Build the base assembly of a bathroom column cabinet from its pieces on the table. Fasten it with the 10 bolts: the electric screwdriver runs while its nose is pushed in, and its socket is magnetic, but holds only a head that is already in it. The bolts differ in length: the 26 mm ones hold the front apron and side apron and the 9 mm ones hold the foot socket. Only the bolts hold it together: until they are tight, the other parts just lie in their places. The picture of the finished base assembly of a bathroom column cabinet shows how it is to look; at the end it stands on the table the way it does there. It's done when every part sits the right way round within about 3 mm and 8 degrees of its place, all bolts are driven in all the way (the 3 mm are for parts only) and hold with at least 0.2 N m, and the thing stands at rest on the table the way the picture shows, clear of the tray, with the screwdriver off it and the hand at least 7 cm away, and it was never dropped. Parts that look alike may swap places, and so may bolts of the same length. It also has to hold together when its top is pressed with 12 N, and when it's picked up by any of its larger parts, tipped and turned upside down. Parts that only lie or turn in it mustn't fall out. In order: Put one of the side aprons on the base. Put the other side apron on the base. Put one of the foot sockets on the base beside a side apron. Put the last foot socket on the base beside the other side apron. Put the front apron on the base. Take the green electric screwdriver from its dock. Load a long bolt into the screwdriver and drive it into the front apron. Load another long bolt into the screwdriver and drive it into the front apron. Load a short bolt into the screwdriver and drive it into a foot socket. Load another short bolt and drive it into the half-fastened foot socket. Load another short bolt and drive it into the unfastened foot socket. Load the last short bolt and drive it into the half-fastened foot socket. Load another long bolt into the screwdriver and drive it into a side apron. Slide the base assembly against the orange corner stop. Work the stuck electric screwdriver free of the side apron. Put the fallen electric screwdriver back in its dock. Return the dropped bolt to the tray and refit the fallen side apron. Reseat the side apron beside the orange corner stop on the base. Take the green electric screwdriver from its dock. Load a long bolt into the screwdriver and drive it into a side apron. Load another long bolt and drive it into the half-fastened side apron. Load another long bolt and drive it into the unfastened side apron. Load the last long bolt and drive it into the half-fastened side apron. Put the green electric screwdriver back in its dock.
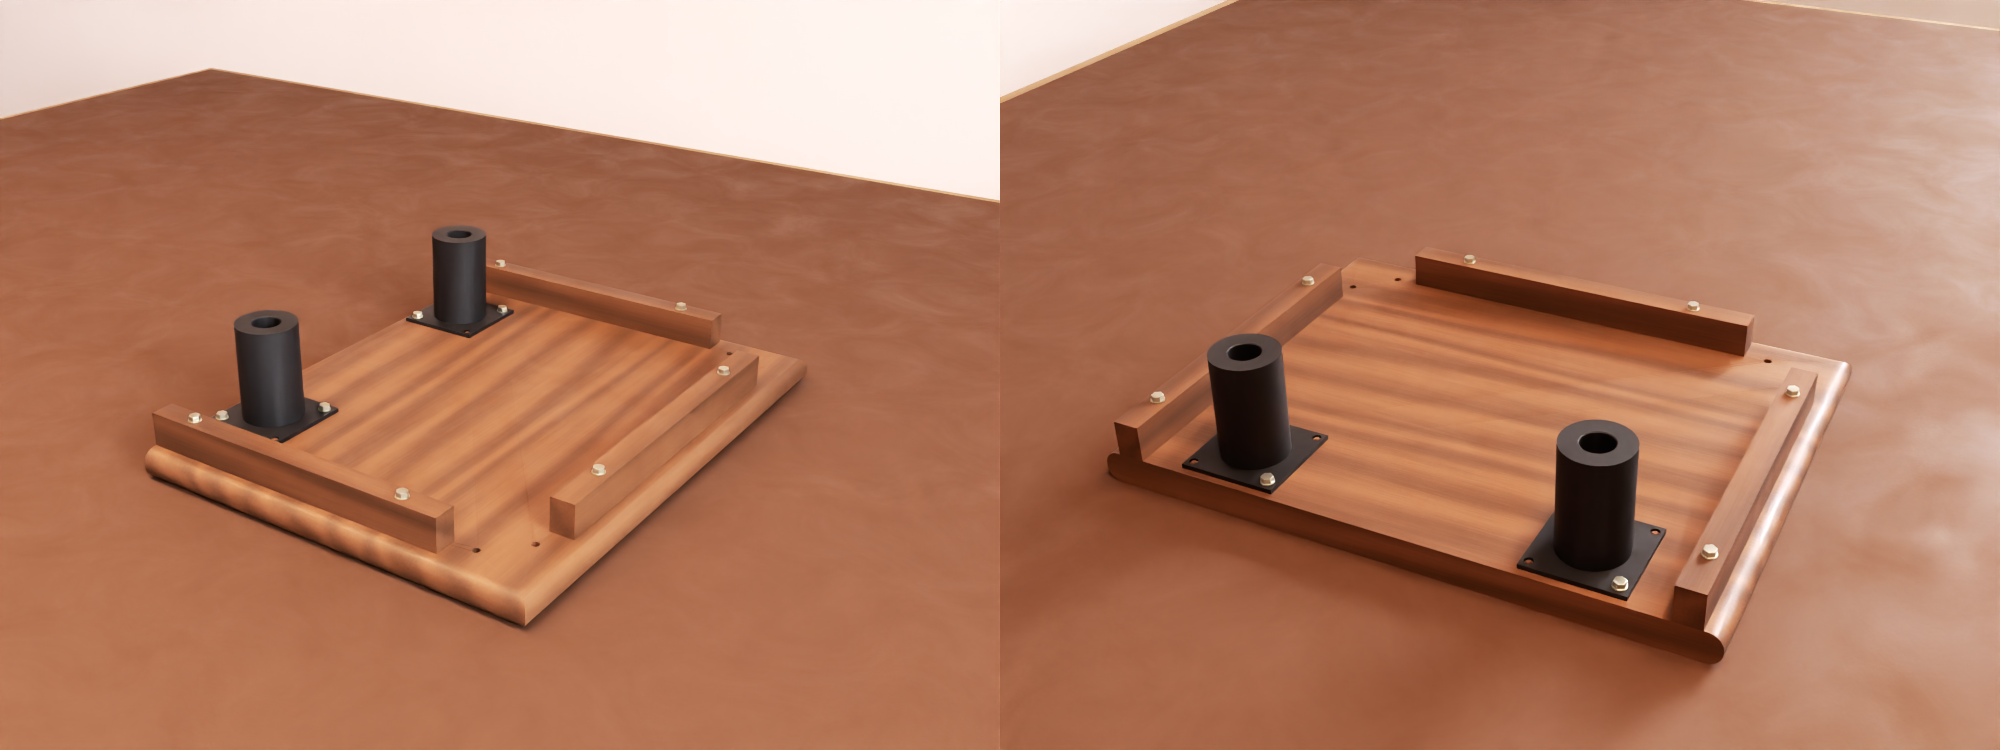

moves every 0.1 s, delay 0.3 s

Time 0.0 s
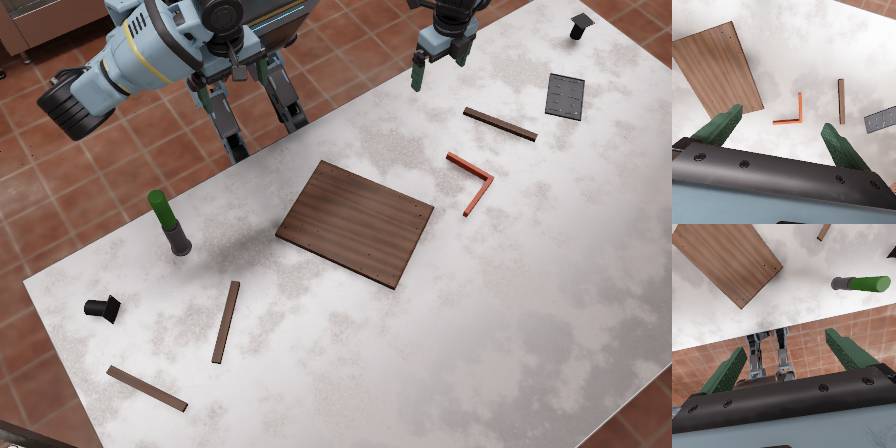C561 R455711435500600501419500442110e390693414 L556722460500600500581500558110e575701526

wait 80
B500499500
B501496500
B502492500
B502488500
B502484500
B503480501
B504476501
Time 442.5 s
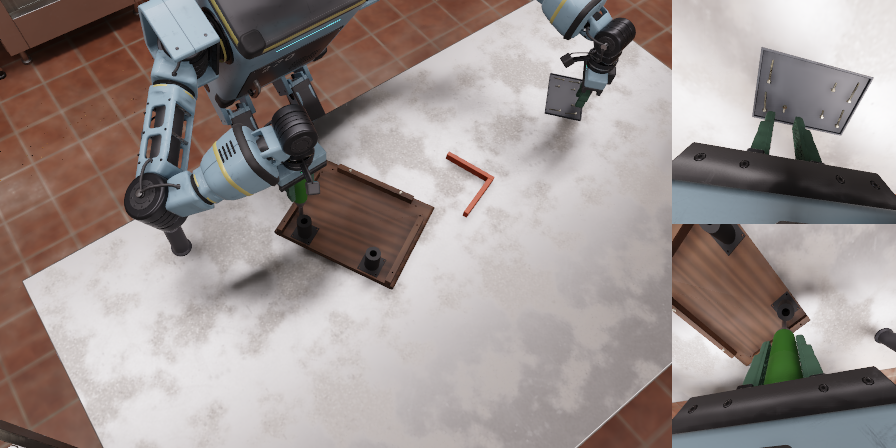C561 R484761412500600501419500441033e417739392 L666794507501600499526500597026e607729555

hold
hold
hold
hold
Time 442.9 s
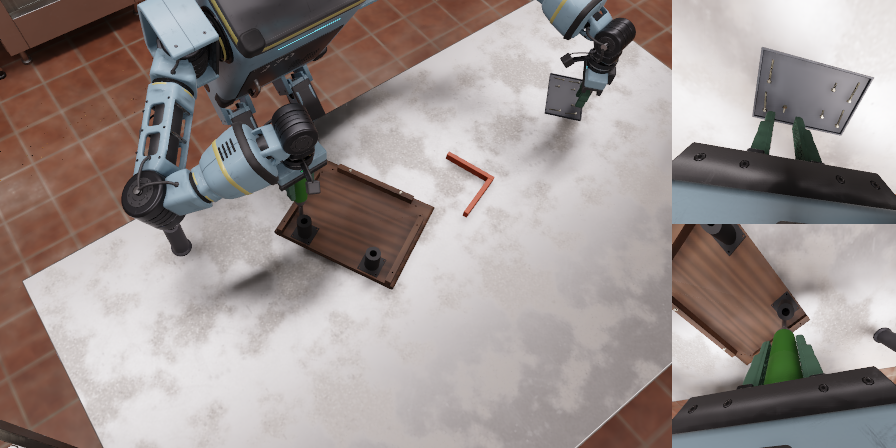C561 R484760412500600501419501441033e416736392 L666794506501600499526500597026e607728555

hold
R499501500
R499503500
hold
R500503500
R500503500
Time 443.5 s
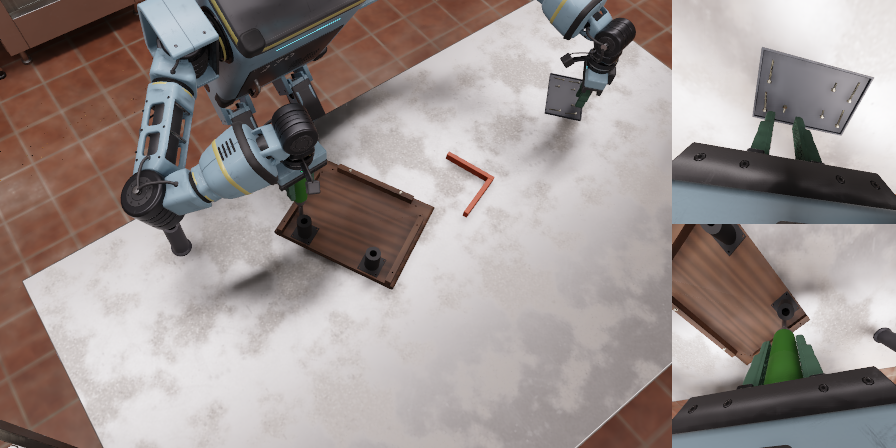C561 R484761412500600501419501441033e415736392 L666794506501600499526500597026e607728555

R500504501
hold
R500503500
R500503500
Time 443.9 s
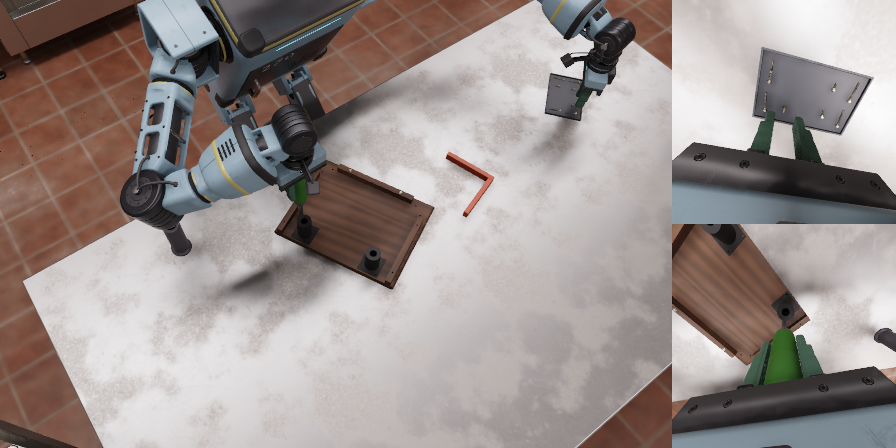C561 R484761412500600501420501440033e415736392 L666794507501600499526500597026e607728555

R500504500
hold
hold
hold
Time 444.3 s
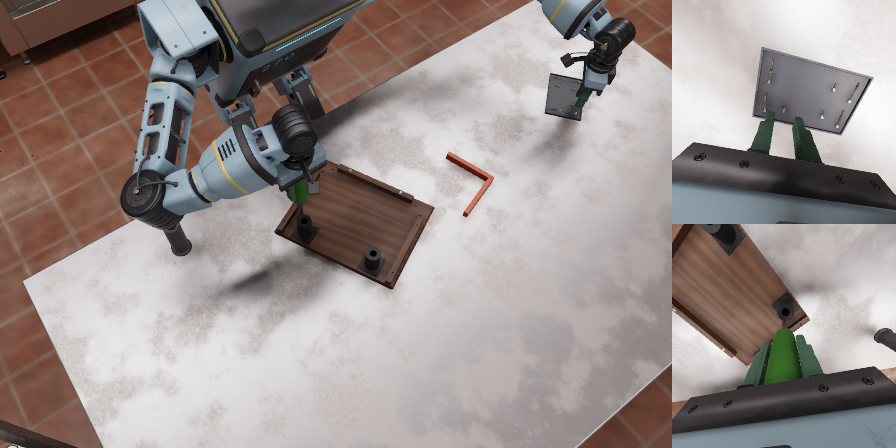C561 R484761412500600501419500441033e416736392 L666794507501600499526500597026e607728555

R500504500
hold
hold
hold
R500504500
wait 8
Re503515503
hold
R500505500
hold
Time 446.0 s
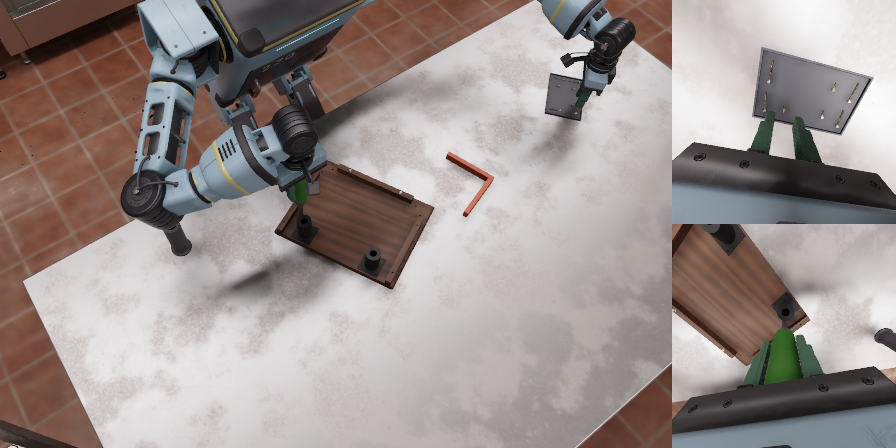C561 R484761412500600501419501441033e416739393 L666794507501600499526500597026e607728555

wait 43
R500503500 L500501500501500500489
R500492501e500491497 L500503499
R500477501e502477495 L500507498500501500495
R500475501e501476495 L500509498
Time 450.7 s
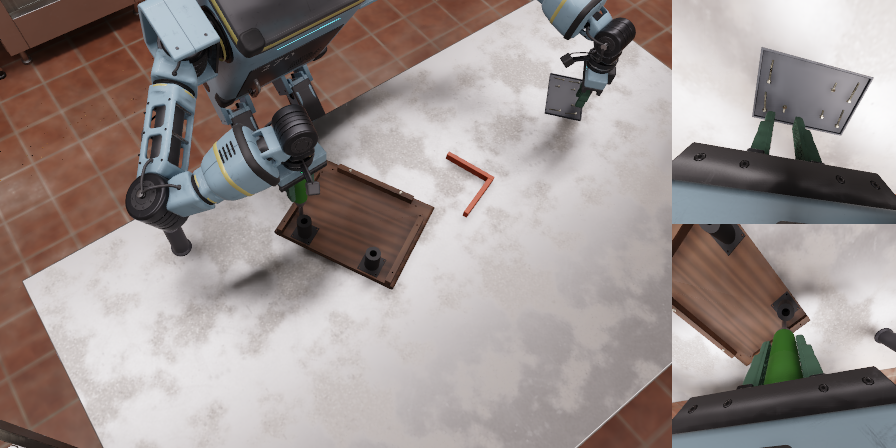C561 R484761412500600501419501441033e417740393 L666794507501600500526500597025e607728555

R500482501 L500510499
R500493501e500491499 L500509499
L501506499
L500504501
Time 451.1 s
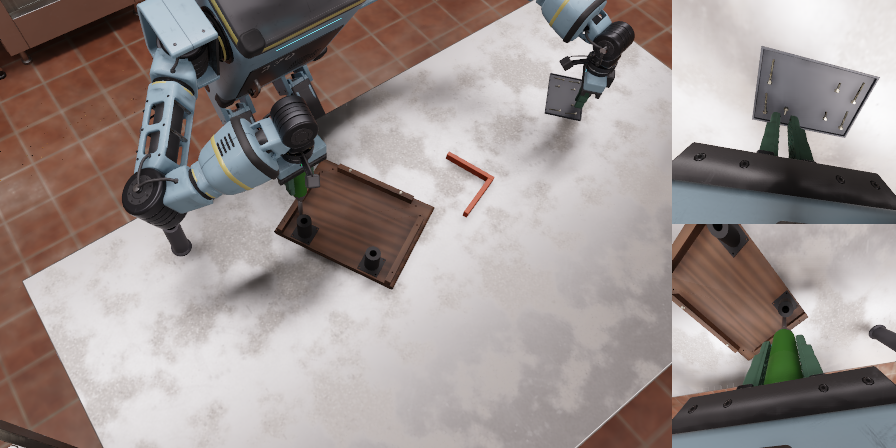C561 R484754412499600502419501441033e417732391 L666797506501600500527500596013e607730554

R500499500
hold
L500501500
L500501500500500500488
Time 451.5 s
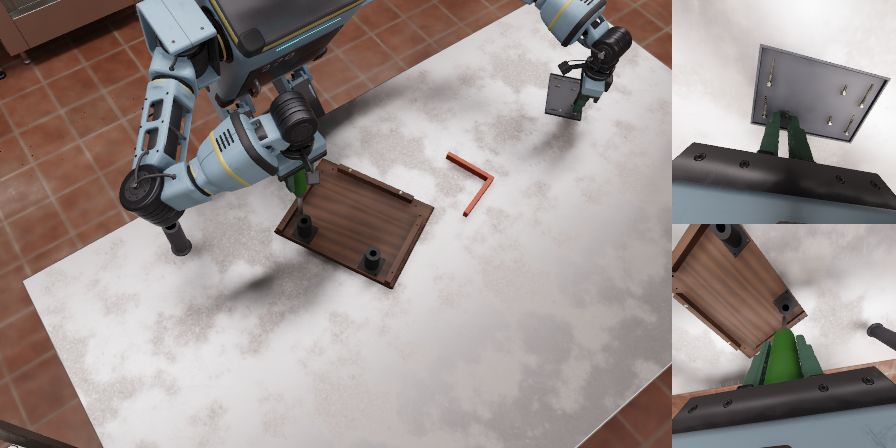C561 R484753413499600502419501441033e417730391 L666799506501600500527500596013e607730553

hold
hold
hold
L500501500
hold
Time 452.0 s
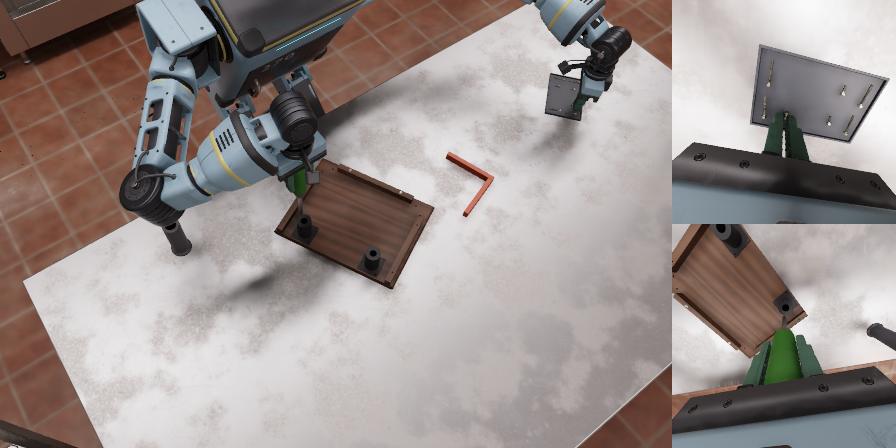C561 R484753413500600502419501441033e417730391 L666799506501600500527500596002e607730553

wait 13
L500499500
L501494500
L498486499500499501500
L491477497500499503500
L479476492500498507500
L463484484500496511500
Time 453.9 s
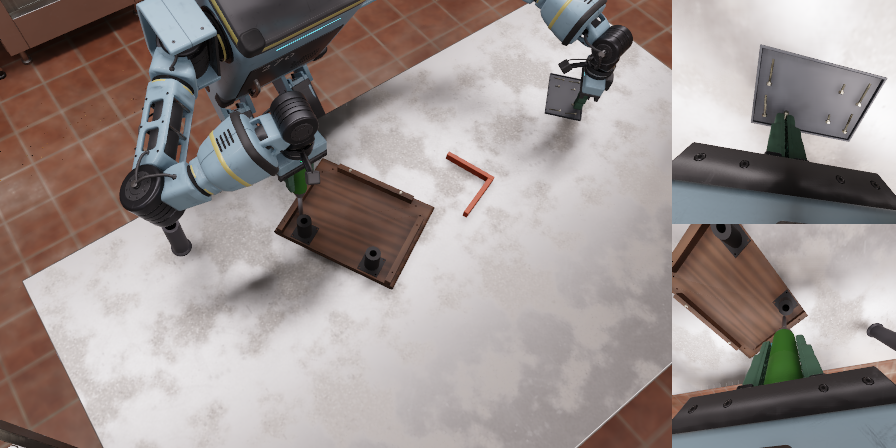C561 R484753412499600502419501441033e417730391 L666797506500600500526500596002e607729554

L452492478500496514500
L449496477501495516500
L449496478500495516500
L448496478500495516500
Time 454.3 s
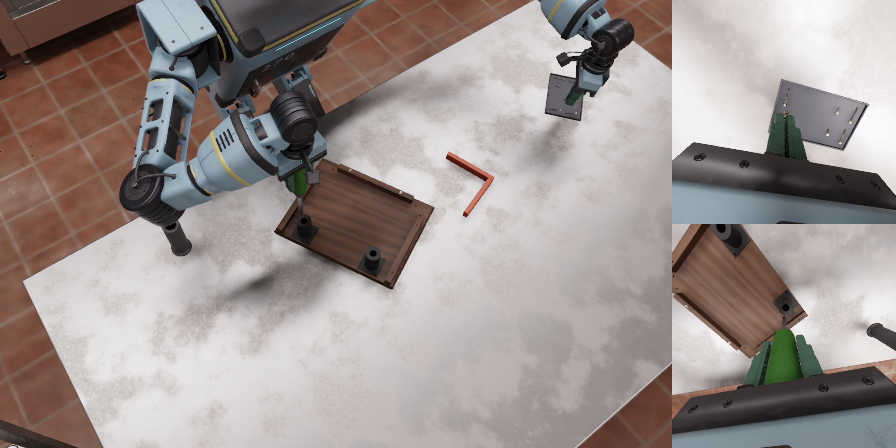C561 R484753412499600502419501441033e417730391 L651789499486599500522504598003e607727556

R500496500 L447496479500495516500
R500491500e500492499 L448495480500495516500
R502483500e502482498 L449494481500495516500
R507474502e506470497 L448494479500495516500e500503497
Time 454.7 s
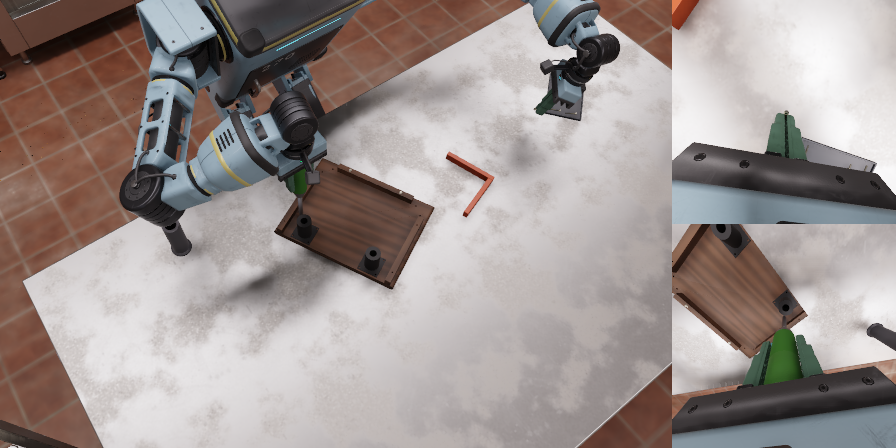C561 R484752412499600502419501441033e417730391 L628787489463593498513507599002e607729555

R516471508e515462498 L448493478500495516500
R528475517e525459501 L448492478500495516500
R536480524e532457505 L449493478499494516500
R539483527e535455509 L451493477499494516500e499511494
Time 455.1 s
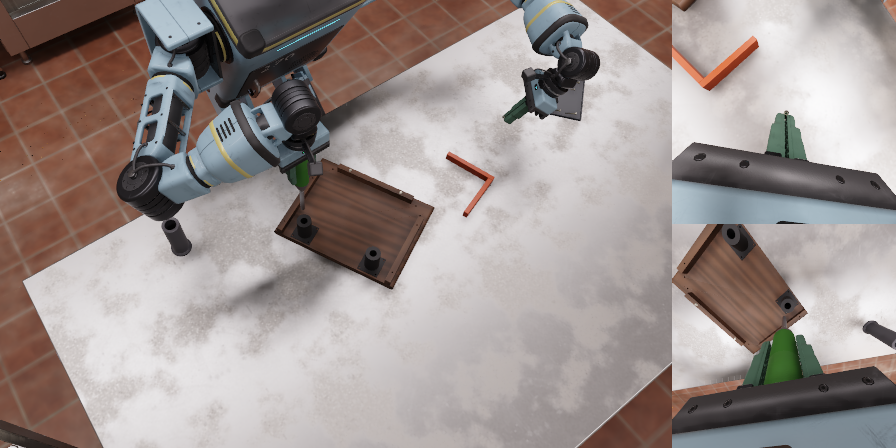C561 R487743414499600502419500441033e421718390 L606784480443582495504508600002e607731553

R540488527e535457513 L451496477500495516500
R541487527e538464517 L451496477500495516500e500517491
R542484527 L452491476499494515500
R540487528 L451493478500494515500
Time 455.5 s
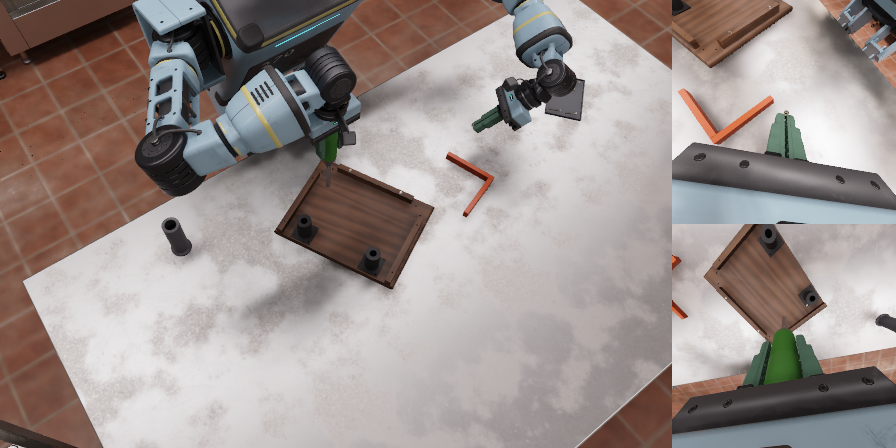C561 R504736425499600502419500441033e436699394 L584782471426566490494508599002e606736550

R539489527e540487520 L450495478500495516500
R537488524 L451493477500495516500
R533490520 L452493478500495515500
R526494516 L455494480500495513500
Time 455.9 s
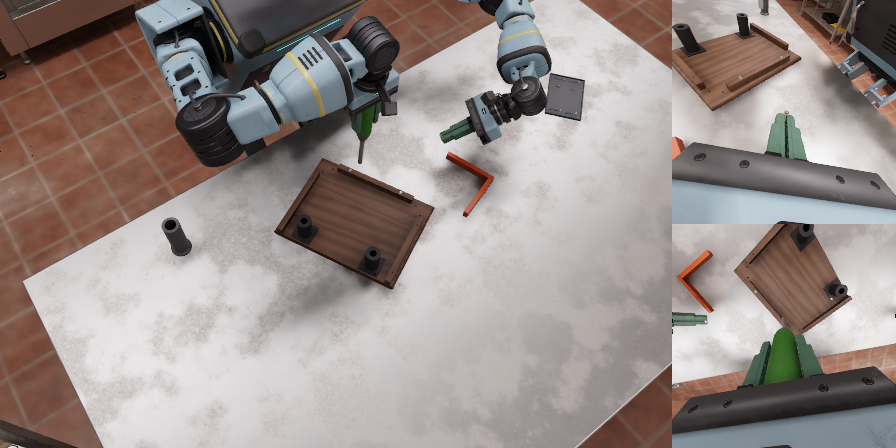C561 R522730437499600502419500441033e455690403 L562778460414548483484506599002e605741546

R520500510 L461494483500495512500e495514489
R514507505499501499500 L469495486500496510500
R508511502 L477497489499497507500
R504509501 L485497492499498505500
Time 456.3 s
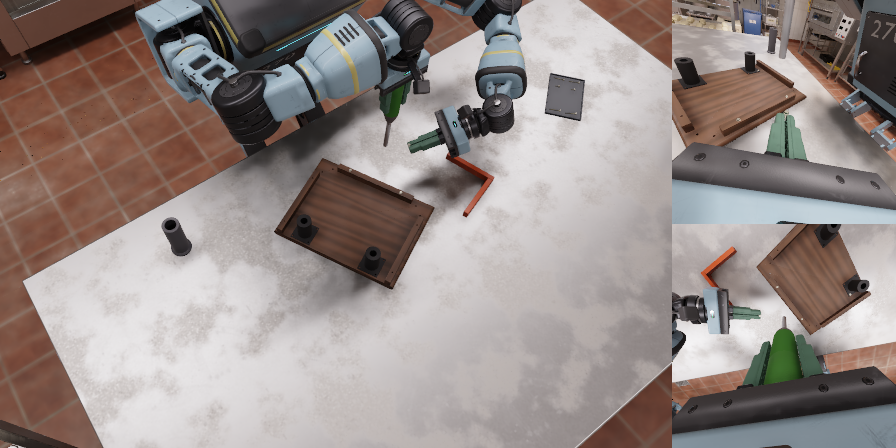C561 R534727445499600501419500441033e467688410 L542775452407529478477501597002e602748540

R501506500 L492498495
hold
hold
hold
